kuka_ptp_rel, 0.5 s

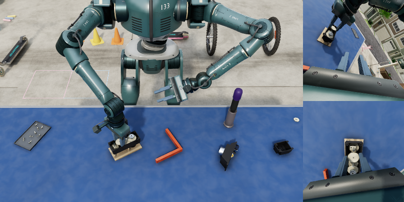R joints 95 18 -127 71 -73 58 91, 543 -138 79, 1 0 -100, -70 -71 0, 33. L joints 97 48 -134 118 47 19 -120, 379 32 183, 12 -93 -34, -76 -31 57, 29. Torso joints 411. Base. Camera 1232 11 1035, -69 -1 -72, 0 100 -1

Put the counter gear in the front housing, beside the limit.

R: PTP_REL {A1 -0.36, A2 -0.20, A3 -0.03, A4 -0.33, A5 -0.08, A6 -0.19, A7 -0.02}
R: GRIP(30.0)
